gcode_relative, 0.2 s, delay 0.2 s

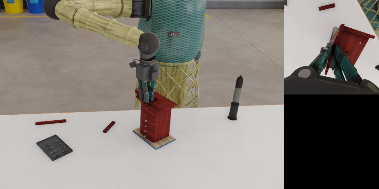R 704 -120 227, -1 0 -100, -66 75 1, 13. Base. Camera 1823 -93 854, -87 -4 -49, -6 100 3

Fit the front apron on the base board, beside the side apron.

G91 G1 X-0.2 Y0.0 Z-1.9 A0.0 B0.2 C-0.1 S0.0
